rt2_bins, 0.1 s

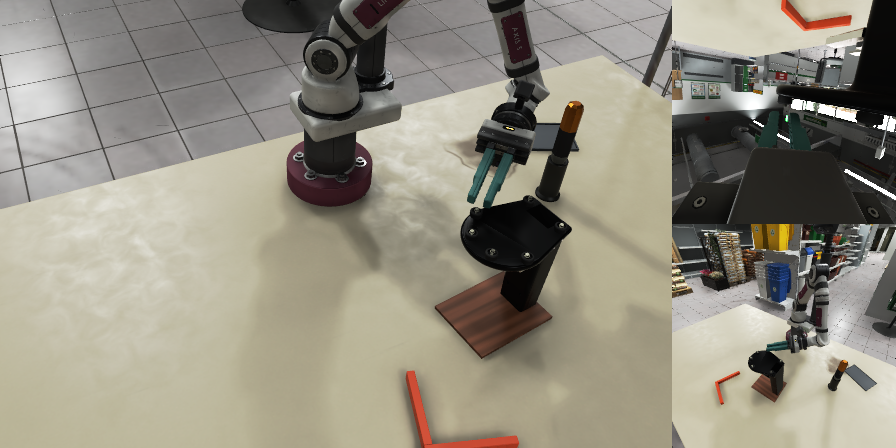R 369 71 226, 62 -76 -19, 77 64 0, 12. Camera 937 -445 871, -65 32 -69, 42 91 2

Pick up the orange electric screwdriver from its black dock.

0 125 136 132 140 136 123 175
